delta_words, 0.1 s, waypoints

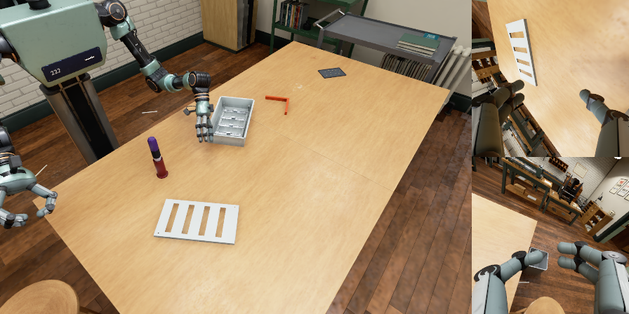R -457 532 317, 61 36 -71, -52 -49 -70, 20, tips 0 -19 129, 12 18 131, -12 18 131. L -123 741 817, 12 72 -68, 19 66 73, 87, tips 0 55 146, 12 -49 147, -12 -49 147. Base. Camera 877, -1 72 69, 100 1 0

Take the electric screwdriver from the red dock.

R away 1 tipaway 0 close 1t500501500i500500500m500500500 L left 65 down 29 near 21 tipnear 4 ccw 4 tipleft 33 close 22t500489500i500509500m500510500 B500499500
